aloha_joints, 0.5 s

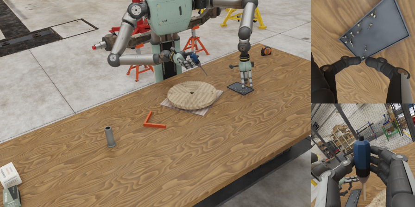R joints 27 41 -70 124 39 -20 145, 568 -16 1039, 86 50 14, 50 -74 -46, 25, tips 0 -23 145, 23 21 147, 0 20 146, -23 18 145. L joints 92 45 -113 88 -64 -4 109, 590 312 816, 13 2 -99, -91 40 -11, 7, tips 0 13 129, 23 -102 129, 0 -11 131, -23 -103 129. Torso joints 717. Base. Camera 2112 -591 1801, -83 17 -53, 27 96 -11
[1.602, 0.786, -1.969, 1.534, -1.115, -0.070, 1.908, 0.05, 0.000, 0.013, 0.129, 0.023, -0.102, 0.129, 0.000, -0.011, 0.131, -0.023, -0.103, 0.129, 0.476, 0.712, -1.226, 2.156, 0.677, -0.346, 2.534, 0.20, 0.000, -0.023, 0.145, 0.023, 0.021, 0.147, 0.000, 0.020, 0.146, -0.023, 0.018, 0.145, 0.717, 0.000, 0.000, 0.000]

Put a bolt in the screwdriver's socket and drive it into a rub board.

[1.540, 0.770, -1.975, 1.493, -1.060, -0.096, 1.884, 0.05, 0.000, 0.013, 0.129, 0.023, -0.103, 0.129, 0.000, -0.011, 0.131, -0.023, -0.103, 0.129, 0.476, 0.712, -1.226, 2.157, 0.678, -0.345, 2.535, 0.08, 0.000, 0.008, 0.131, 0.023, 0.002, 0.141, 0.000, 0.001, 0.138, -0.023, 0.000, 0.137, 0.718, 0.000, 0.000, 0.000]
